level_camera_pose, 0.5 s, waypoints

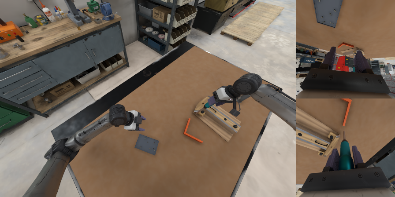R 370 492 261, -21 98 3, -98 -21 -1, 36. L -38 567 158, 56 83 -1, 10 -6 99, 52. Base. Head 0 60. Camera 765, 0 87 50, 100 0 0
R592623315479598503402479499036 L491642289556583499510494599052 B500500500 E500500

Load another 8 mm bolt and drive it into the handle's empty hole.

R567626310462593502407462499000 L484630298572569499499502600052
